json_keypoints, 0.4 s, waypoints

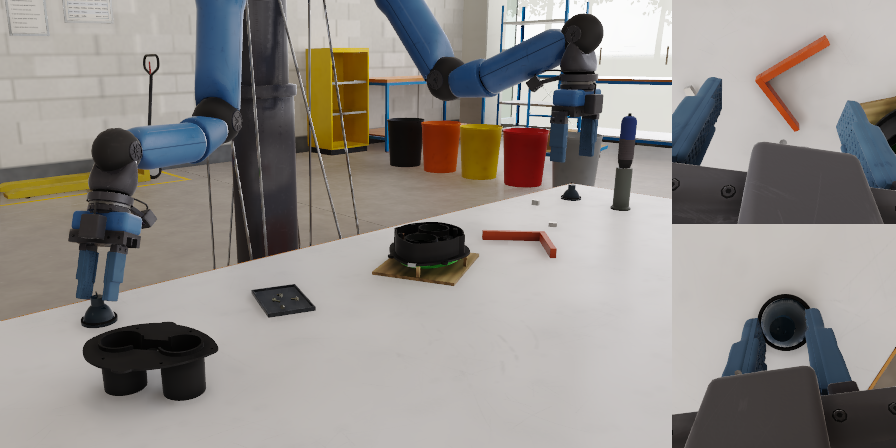R 328 -605 45, 26 -33 -91, -81 -59 -1, 34. L 607 245 201, 0 0 -100, 0 -100 0, 94. Base. Camera 1272 -910 389, -75 62 -25, 64 77 -1
{"right": {"points": [297.5, -566.1, 154.2, 350.1, -589.3, 45.4, 306.2, -621.5, 44.7]}, "left": {"points": [606.4, 244.8, 320.9, 606.6, 188.1, 200.7, 606.5, 302.1, 201.0]}, "base": [0.0, 0.0, 0.000]}

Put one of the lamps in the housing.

{"right": {"points": [297.3, -565.8, 154.0, 337.0, -598.4, 45.0, 318.6, -611.9, 44.7]}, "left": {"points": [606.2, 244.8, 321.1, 606.4, 188.1, 200.9, 606.3, 302.1, 201.2]}, "base": [-0.1, -0.1, 0.000]}
